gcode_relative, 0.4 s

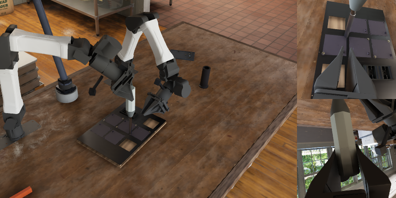R 406 8 209, 59 53 -61, -67 74 -1, 34. L 407 85 85, 0 -86 -50, -100 0 0, 12. Camera 1034 -653 883, -51 62 -60, 75 66 4

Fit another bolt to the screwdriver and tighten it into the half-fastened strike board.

T1 G91 G1 X0.0 Y0.0 Z0.0 A0.0 B0.0 C0.0 S23.8
